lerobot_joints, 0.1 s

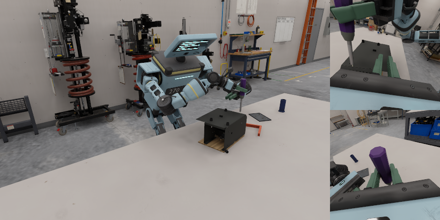R joints 98 12 -53 95 -128 55 15, 619 97 301, 53 76 -38, 82 -58 0, 28. L joints 72 48 -40 111 -59 44 -53, 511 98 225, 17 -98 -14, -99 -17 1, 14. Torso joints 364. Base. Camera 1352 -924 624, -79 50 -35, 54 84 -4
{"right_j1.pos": 98.3, "right_j2.pos": 12.5, "right_j3.pos": -53.1, "right_j4.pos": 94.8, "right_j5.pos": -128.2, "right_j6.pos": 55.1, "right_j7.pos": 14.9, "right_grip.pos": 26, "left_j1.pos": 71.5, "left_j2.pos": 48.5, "left_j3.pos": -40.3, "left_j4.pos": 110.6, "left_j5.pos": -59.2, "left_j6.pos": 43.9, "left_j7.pos": -53.4, "left_grip.pos": 13, "t1.pos": 363.5, "forward.pos": 0.0, "left.pos": 0.0, "turn_left.pos": 0.0}

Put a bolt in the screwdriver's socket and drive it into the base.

{"right_j1.pos": 98.4, "right_j2.pos": 12.5, "right_j3.pos": -53.2, "right_j4.pos": 95.0, "right_j5.pos": -128.4, "right_j6.pos": 55.2, "right_j7.pos": 15.0, "right_grip.pos": 0, "left_j1.pos": 71.5, "left_j2.pos": 48.5, "left_j3.pos": -40.3, "left_j4.pos": 110.6, "left_j5.pos": -59.2, "left_j6.pos": 43.9, "left_j7.pos": -53.4, "left_grip.pos": 13, "t1.pos": 363.6, "forward.pos": 0.0, "left.pos": 0.1, "turn_left.pos": 0.0}
